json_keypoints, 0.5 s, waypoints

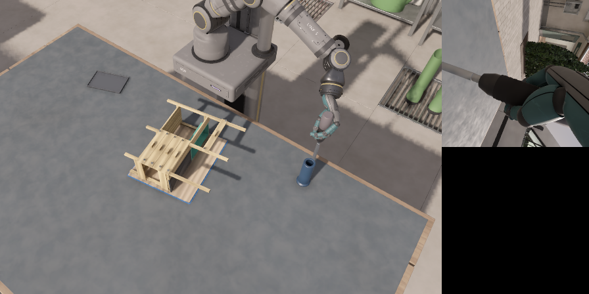R 259 535 272, 71 -28 -64, 35 94 -2, 0, tips 14 40 102, 18 49 103, 4 38 103. Base. Camera 972 724 1138, -48 -35 -81, -60 80 1
{"arm": {"points": [173.3, 568.4, 349.5, 255.2, 525.5, 272.4, 262.2, 544.2, 272.0], "thumb": [14.0, 40.0, 101.8], "index": [17.6, 48.7, 103.0], "middle": [4.1, 37.6, 103.3]}, "base": [0.0, 0.0, 0.000]}

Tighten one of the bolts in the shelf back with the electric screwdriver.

{"arm": {"points": [173.9, 568.1, 353.8, 255.6, 524.9, 276.7, 262.7, 543.8, 276.3], "thumb": [13.8, 53.9, 95.6], "index": [17.2, 40.4, 100.0], "middle": [3.7, 35.4, 102.5]}, "base": [0.1, 0.2, 0.000]}
